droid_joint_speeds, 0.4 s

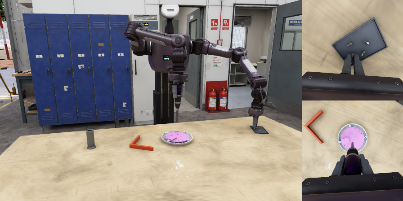R joints 110 17 -116 82 -72 21 124, 542 -85 1024, 0 0 -100, -50 86 0, 34. L joints 73 54 -109 62 -55 6 -47, 492 459 779, 0 0 -100, 52 -85 0, 6. Torso joints 787. Base. Camera 1615 -442 1273, -95 18 -24, 19 98 -2

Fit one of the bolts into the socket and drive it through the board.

[0.00, 0.00, 0.00, -0.01, 0.00, 0.00, 0.00, 1.00, -0.04, -0.03, 0.00, -0.04, 0.03, 0.01, 0.00, 0.93, 0.000, 0.000, 0.000, 0.000]
